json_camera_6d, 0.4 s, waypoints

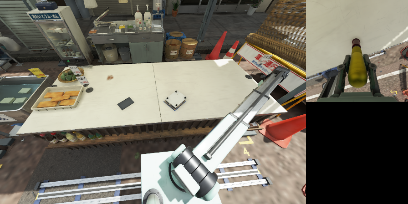R 901 -72 900, 3 60 80, 97 19 -18, 35. Base. Head -5 52. Camera 852, 0 -61 -79
{"arm": {"position": [0.901, -0.072, 0.900], "rotation": [0.256, -0.775, 0.578, 0.966, 0.185, -0.179], "gripper": 0.035}, "base": [0.000, 0.000, 0.000], "head": [-0.094, 0.915]}

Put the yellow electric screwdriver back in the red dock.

{"arm": {"position": [0.901, -0.068, 0.904], "rotation": [0.256, -0.775, 0.577, 0.966, 0.185, -0.179], "gripper": 0.045}, "base": [0.000, 0.001, 0.000], "head": [-0.106, 0.913]}
